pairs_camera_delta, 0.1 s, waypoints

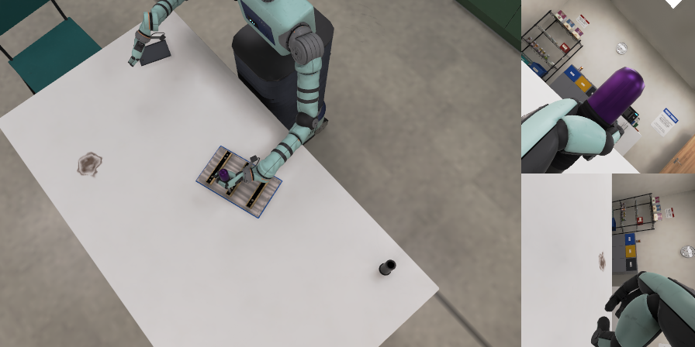R -558 -489 2079, -55 29 79, -19 87 -45, 3, tips 14 28 90, 15 51 92, 6 36 62. L -180 2 1850, -92 -37 7, 37 -85 38, 0, tips 30 -53 87, 16 -28 65, 4 -26 63. Base. Camera 1909, -5 -34 -94

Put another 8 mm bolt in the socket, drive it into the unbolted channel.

R: position x=+0 y=+1 z=+0 rotation rx=+0.1 ry=+0.0 rz=+0.0 grip=+1 thumb thumb_x=+0 thumb_y=+0 thumb_z=+0 index index_x=+0 index_y=+0 index_z=+0 middle middle_x=+0 middle_y=+0 middle_z=+0 | L: position x=+1 y=+2 z=+4 rotation rx=+0.1 ry=-0.4 rz=+0.2 thumb thumb_x=-3 thumb_y=-11 thumb_z=-8 index index_x=+0 index_y=-8 index_z=-24 middle middle_x=+0 middle_y=-13 middle_z=-17 | base forward=+0 left=-1 turn_left=+0.0
